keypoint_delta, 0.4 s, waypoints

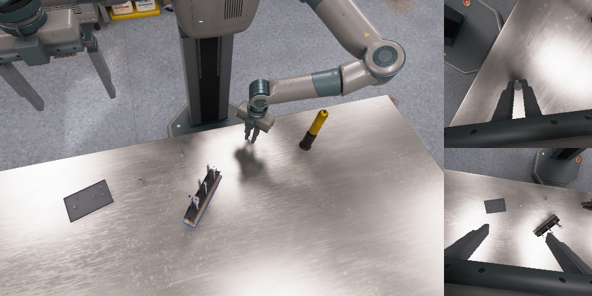R -281 423 358, 0 100 0, 97 0 25, 128. L 139 895 565, 0 100 0, 82 0 -57, 18. Camera 922, 2 87 50, 100 -3 0

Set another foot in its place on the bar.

R500500500 L464422456488500518512500483
